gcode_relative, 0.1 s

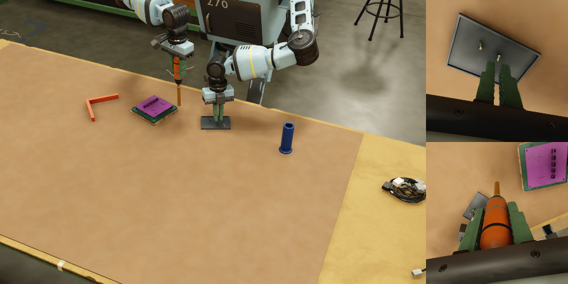R 527 -21 243, 0 0 -100, -30 -96 0, 31. L 451 105 30, 10 8 -99, -61 79 0, 8. Base. Camera 1856 671 1161, -71 -30 -64, -40 92 2

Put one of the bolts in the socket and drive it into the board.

T1 G91 G1 X0.0 Y0.0 Z0.0 A0.0 B0.0 C0.0 S0.0
T2 G91 G1 X-0.4 Y-0.1 Z-2.1 A0.3 B0.0 C0.3 S9.0
